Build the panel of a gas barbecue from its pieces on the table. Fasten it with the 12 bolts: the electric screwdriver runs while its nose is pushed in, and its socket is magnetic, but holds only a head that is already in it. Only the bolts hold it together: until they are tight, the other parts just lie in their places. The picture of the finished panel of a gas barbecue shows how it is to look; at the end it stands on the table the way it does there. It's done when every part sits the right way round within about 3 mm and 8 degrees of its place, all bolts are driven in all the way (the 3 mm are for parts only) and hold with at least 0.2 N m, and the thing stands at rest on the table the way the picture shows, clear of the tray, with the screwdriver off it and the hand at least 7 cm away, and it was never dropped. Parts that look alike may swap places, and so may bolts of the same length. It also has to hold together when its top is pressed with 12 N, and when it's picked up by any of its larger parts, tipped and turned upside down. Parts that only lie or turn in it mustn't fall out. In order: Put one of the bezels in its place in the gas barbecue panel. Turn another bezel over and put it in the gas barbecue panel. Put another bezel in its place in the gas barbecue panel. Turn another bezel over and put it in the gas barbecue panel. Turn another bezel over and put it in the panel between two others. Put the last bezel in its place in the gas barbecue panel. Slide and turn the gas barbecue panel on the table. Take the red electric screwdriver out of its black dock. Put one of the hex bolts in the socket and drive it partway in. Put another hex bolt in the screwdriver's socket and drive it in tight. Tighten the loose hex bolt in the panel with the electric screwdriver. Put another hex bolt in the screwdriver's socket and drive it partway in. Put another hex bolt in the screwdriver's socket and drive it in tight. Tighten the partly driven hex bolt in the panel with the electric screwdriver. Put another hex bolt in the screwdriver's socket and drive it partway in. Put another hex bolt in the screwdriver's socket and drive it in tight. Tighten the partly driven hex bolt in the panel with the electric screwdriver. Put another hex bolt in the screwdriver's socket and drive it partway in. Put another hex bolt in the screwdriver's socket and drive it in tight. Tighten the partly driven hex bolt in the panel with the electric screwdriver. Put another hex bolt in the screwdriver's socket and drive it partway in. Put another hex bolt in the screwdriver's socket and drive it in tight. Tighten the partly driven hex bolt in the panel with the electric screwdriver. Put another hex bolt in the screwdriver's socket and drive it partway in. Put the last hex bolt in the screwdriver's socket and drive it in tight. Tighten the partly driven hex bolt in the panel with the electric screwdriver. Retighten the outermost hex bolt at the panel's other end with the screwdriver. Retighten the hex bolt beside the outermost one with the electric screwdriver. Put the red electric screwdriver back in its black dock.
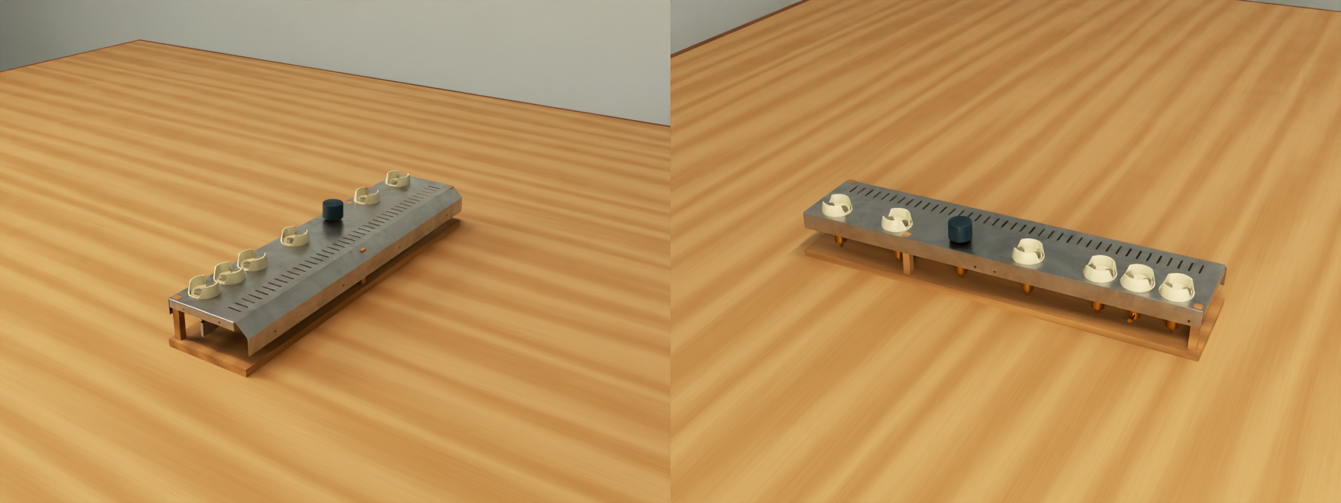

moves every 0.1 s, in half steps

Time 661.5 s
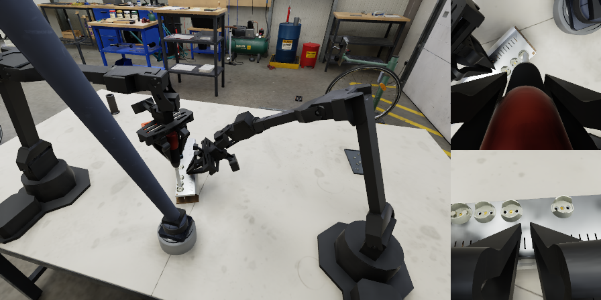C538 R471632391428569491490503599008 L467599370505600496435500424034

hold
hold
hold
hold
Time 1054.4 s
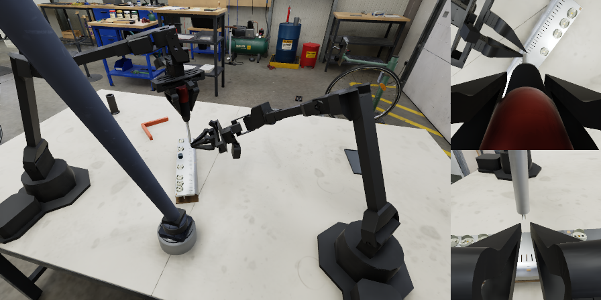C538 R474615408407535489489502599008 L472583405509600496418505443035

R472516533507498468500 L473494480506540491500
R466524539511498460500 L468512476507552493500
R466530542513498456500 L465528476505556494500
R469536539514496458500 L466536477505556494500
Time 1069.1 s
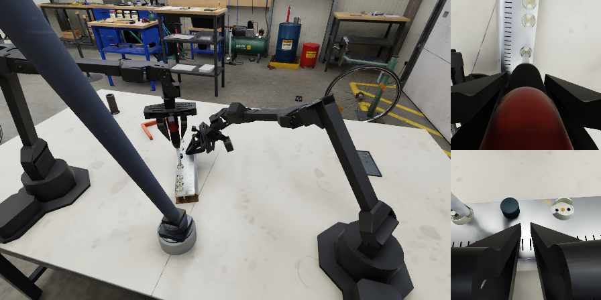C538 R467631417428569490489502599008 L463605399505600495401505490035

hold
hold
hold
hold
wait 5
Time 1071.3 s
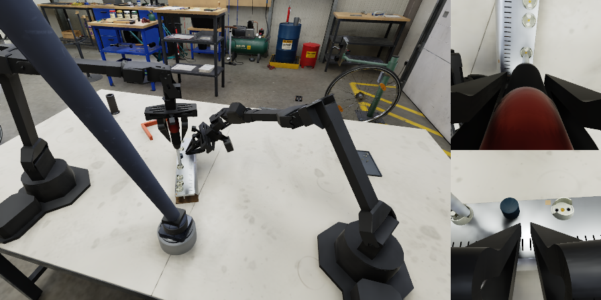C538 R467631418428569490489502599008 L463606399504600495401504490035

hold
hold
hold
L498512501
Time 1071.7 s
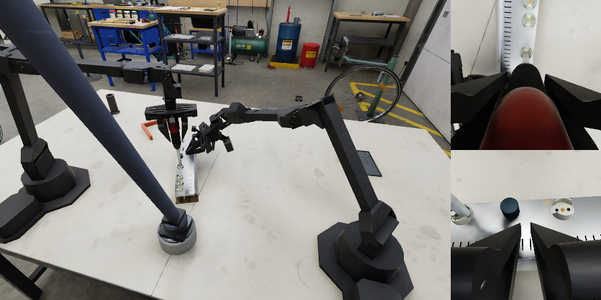C538 R467631418428569490489502599008 L463606399504600495401504490035

hold
L500512500
hold
L500498500500500500500
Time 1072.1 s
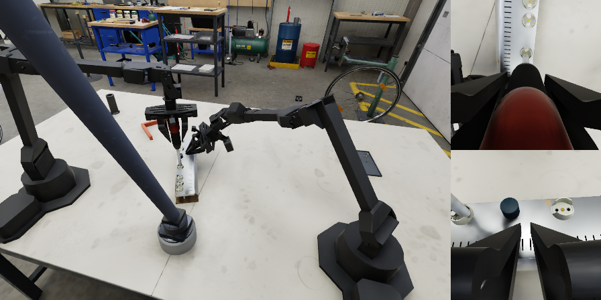C538 R467631418428569490489502599008 L463606399504600495401504490035

L503474500503500493500
L506462501503500490500
L506460501
hold
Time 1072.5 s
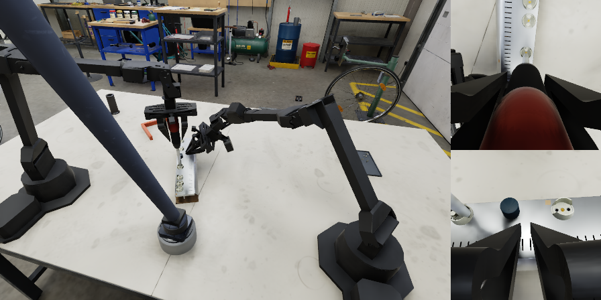C538 R467631418428569490489502599008 L463605399504600495401504490035

hold
hold
hold
hold
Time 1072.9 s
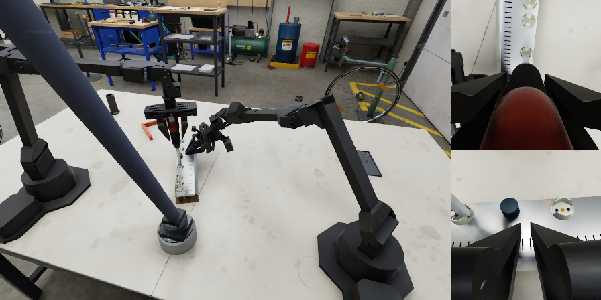C538 R467631418428569490489502599008 L463605399504600495401504490035

hold
hold
hold
hold
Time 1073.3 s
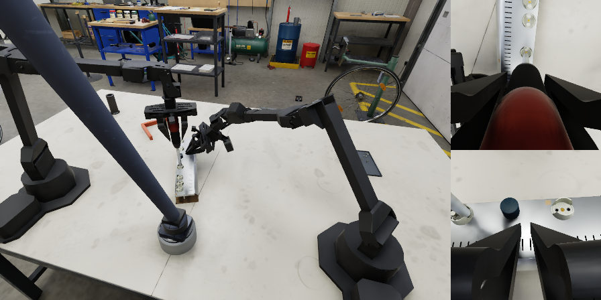C538 R467631418428569490489502599008 L463605399504600495401504490035

hold
hold
hold
hold
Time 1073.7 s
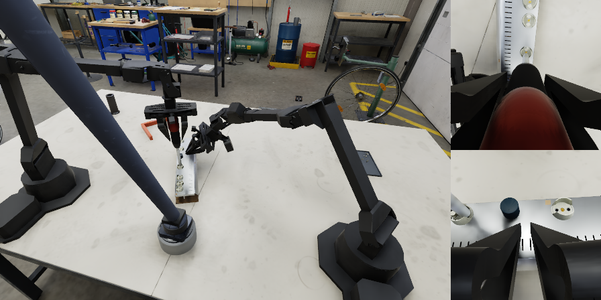C538 R467631418428569490489502599008 L463605399505600495401504490035

hold
hold
hold
hold
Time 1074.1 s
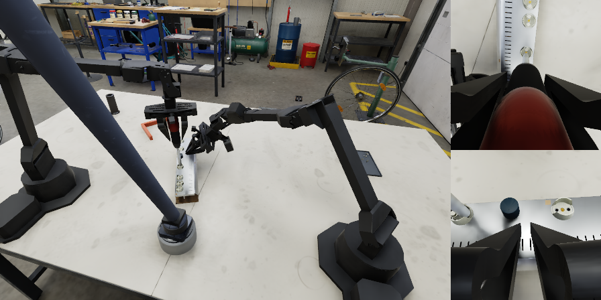C538 R467631418428569490489502599008 L463605399505600495401504490035

hold
hold
hold
hold
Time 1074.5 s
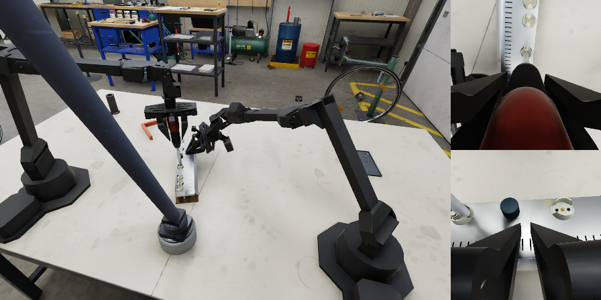C538 R467631418428569490489502599008 L463605399505600495401504490035

hold
hold
hold
hold
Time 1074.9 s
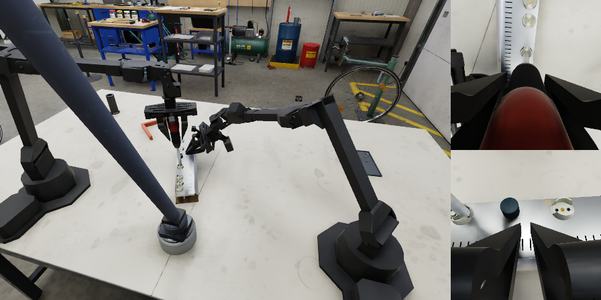C538 R467631418428569490489502599008 L463605399505600495401504490035

hold
hold
L506482501501500494500
L506498501502500499500
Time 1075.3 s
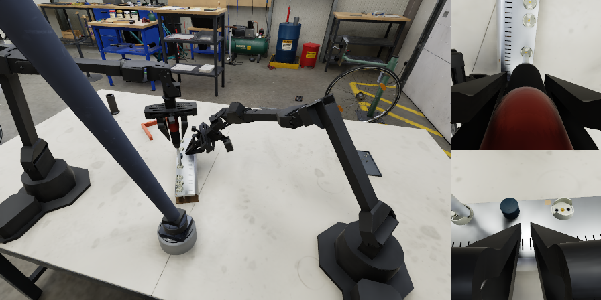C538 R467631418428569490489502599008 L463605399505600495401504490035

L504510502500500503500
L501520502499500506500
L500518503
L498514501
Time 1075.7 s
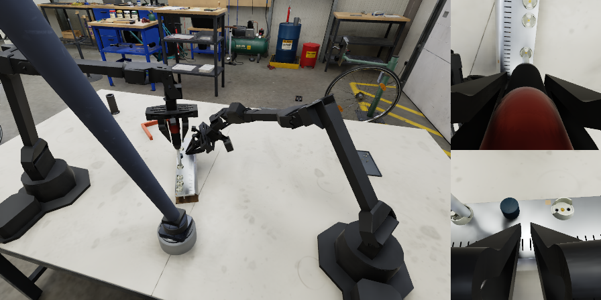C538 R467631418428569490489502599008 L463606399503600495401503490035

hold
hold
hold
hold
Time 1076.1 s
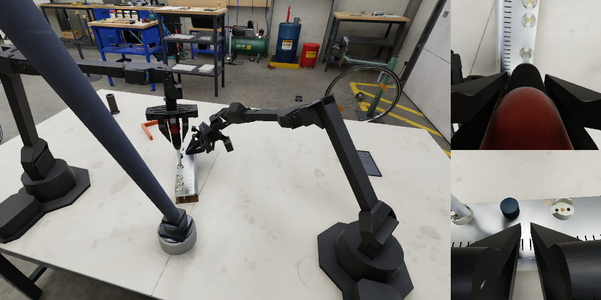C538 R467631418428569490489502599008 L463606399503600495401503490035

hold
L498512501
hold
hold
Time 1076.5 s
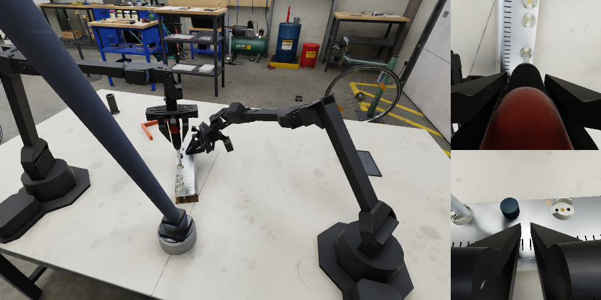C538 R467631418428569490489502599008 L463606399503600495401503490035

L497512502
hold
hold
hold
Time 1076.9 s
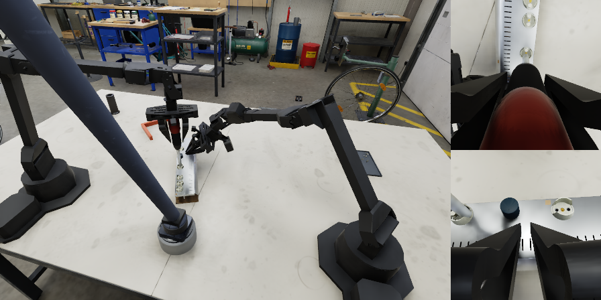C538 R467631418428569490489502599008 L463607400503600495401503489035

hold
hold
hold
hold
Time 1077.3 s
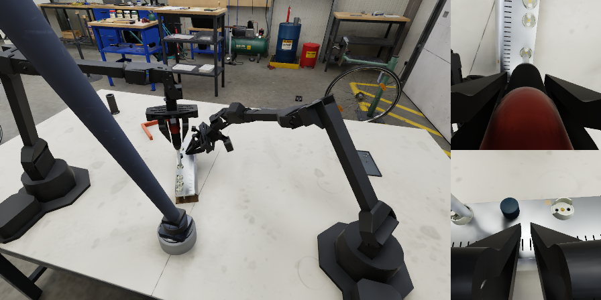C538 R467631418428569490489502599008 L463607400503600495401503489035

hold
L498508501
L500486500500500497500
L504462499501500492500
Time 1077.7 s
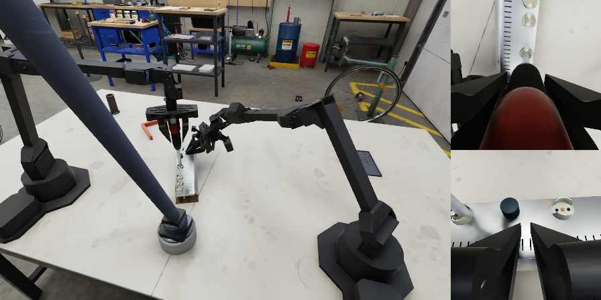C538 R467631418428569490489502599008 L463607400503600495401503489035

L504454499502500489500
L505452496
L505450494
L505444489502502489500
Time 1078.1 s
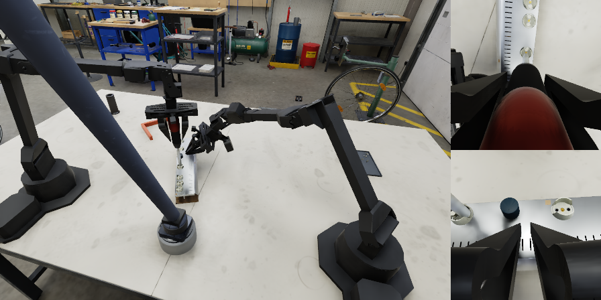C538 R467631418428569490489502599008 L463605400503600495401503489035

L505442486
L506442484
L504446485502502489500
L504452485
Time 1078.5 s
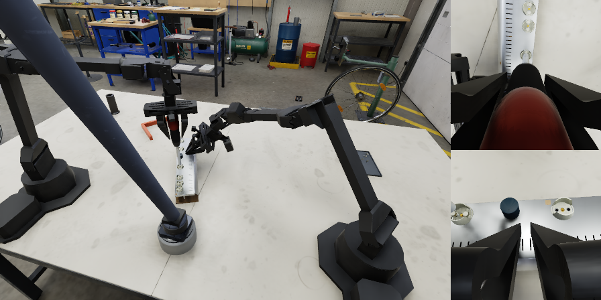C538 R467631418428569490489502599008 L463602398504600495401503490035

L501460487502502489500
L500466490
L498470494
hold
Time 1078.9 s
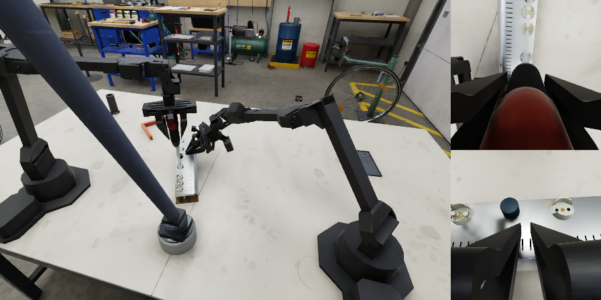C538 R467631418428569490489502599008 L463601396504600495401504491035

L500472497501502492500
hold
hold
hold
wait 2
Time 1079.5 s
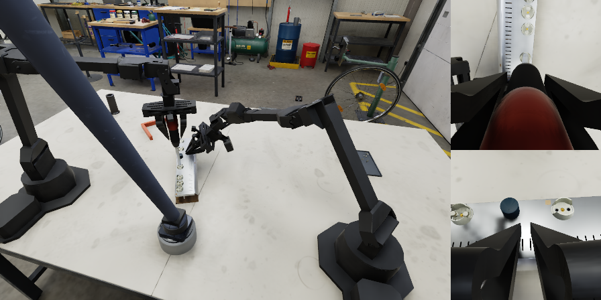C538 R467631418428569490489502599008 L463601396504600495400504491035

hold
hold
hold
hold
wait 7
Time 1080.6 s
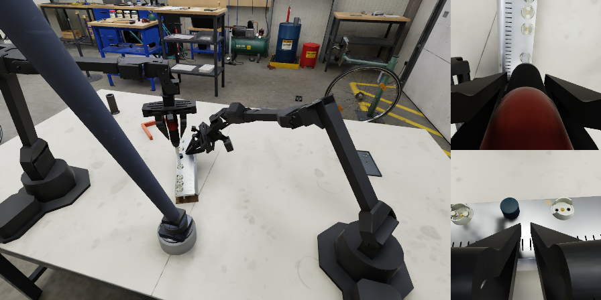C538 R467631418428569490489502599008 L463601396504600495400504491035

hold
hold
hold
hold
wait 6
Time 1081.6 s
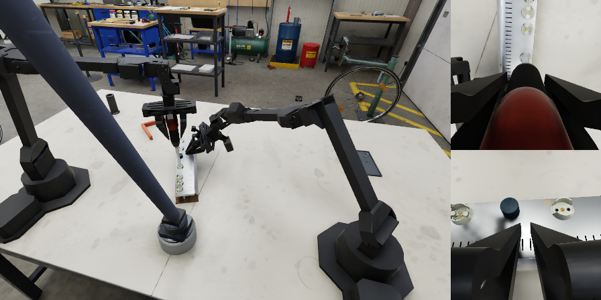C538 R467631418428569490489502599008 L463601396505600495400504491035

hold
hold
hold
hold
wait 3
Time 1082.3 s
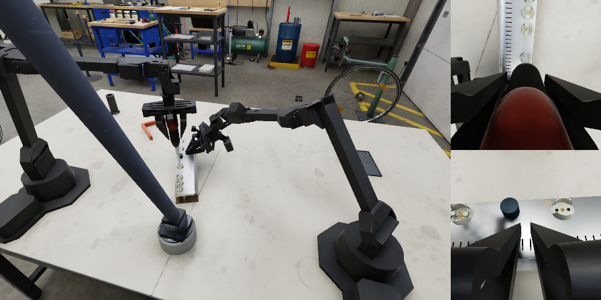C538 R467631418428569490489502599008 L463601396505600495400504491035

hold
hold
hold
hold
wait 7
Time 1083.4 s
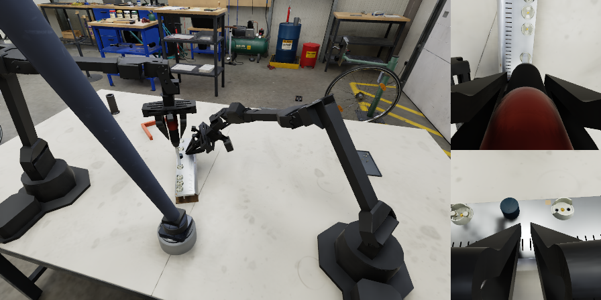C538 R467631418428569490489502599008 L463601396505600495400504491035

hold
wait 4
L502476499501500492500
L501484502
L501490504503498493500
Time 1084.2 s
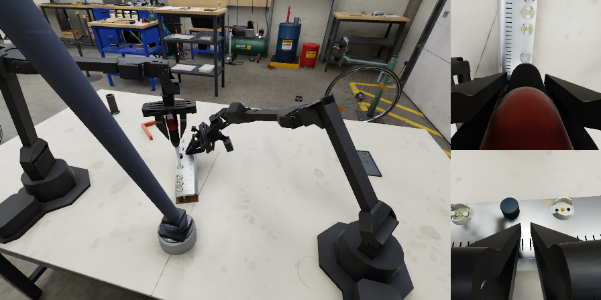C538 R467631418428569490489502599008 L463601396505600495400504491035

hold
L501484504
hold
hold
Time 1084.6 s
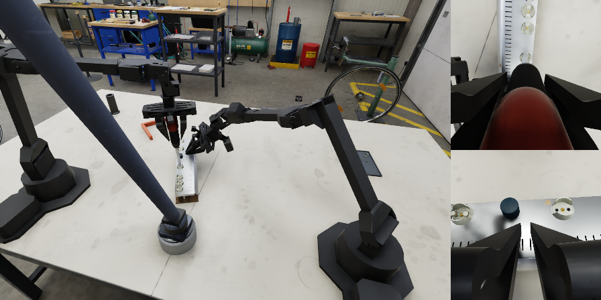C538 R467631418428569490489502599008 L463602396505600495401504491035

hold
hold
hold
hold
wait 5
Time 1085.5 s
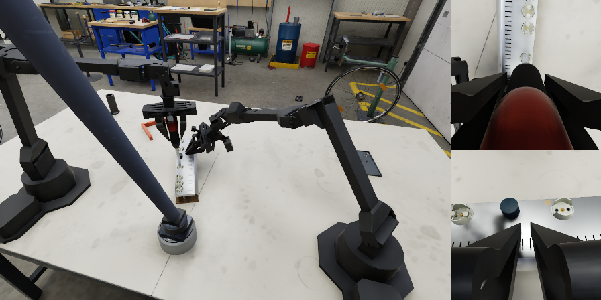C538 R467631418428569490489502599008 L463603396505600495401504491035

hold
hold
hold
hold
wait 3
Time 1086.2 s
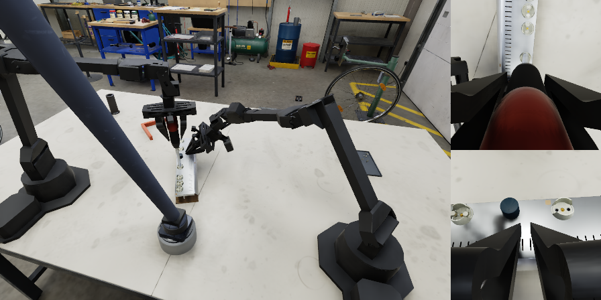C538 R467631418428569490489502599008 L463603396505600495401504491035

hold
hold
hold
hold
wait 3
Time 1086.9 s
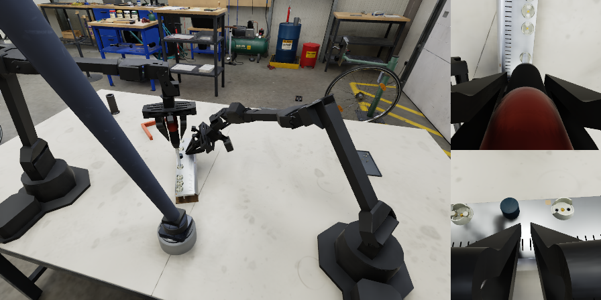C538 R467631418428569490489502599008 L463603396505600495401504491035

hold
L502482503
L501488502
L501492502
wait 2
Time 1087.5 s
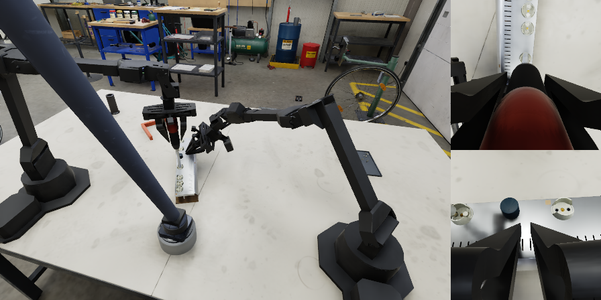C538 R467631418428569490489502599008 L463604396505600496401504491035

hold
hold
hold
hold
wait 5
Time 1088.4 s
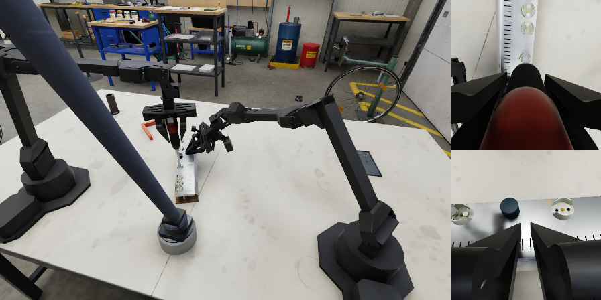C538 R467631418428569490489502599008 L463604396505600496401505491035

hold
hold
hold
hold
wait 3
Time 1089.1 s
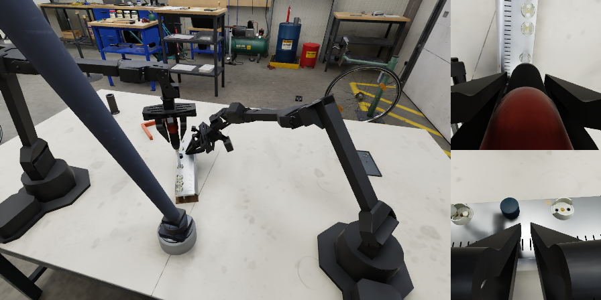C538 R467631418428569490489502599008 L463604396505600496401504491035

hold
hold
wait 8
L503482500
L503486498
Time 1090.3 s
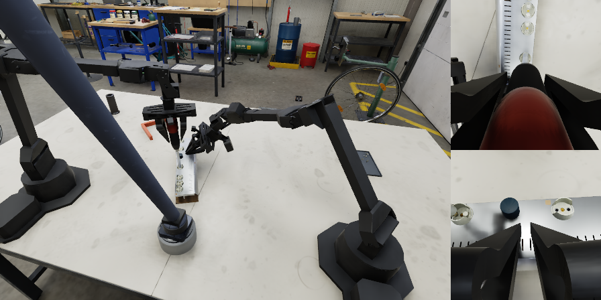C538 R467631418428569491489502599008 L463604396505600496401504491035

L503488498
hold
hold
hold
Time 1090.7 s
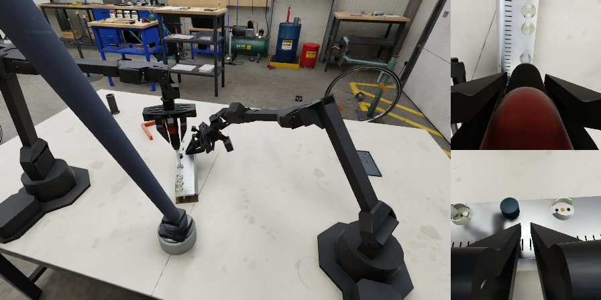C538 R467631418428569491489502599008 L463604396505600496401505490035

hold
hold
hold
hold
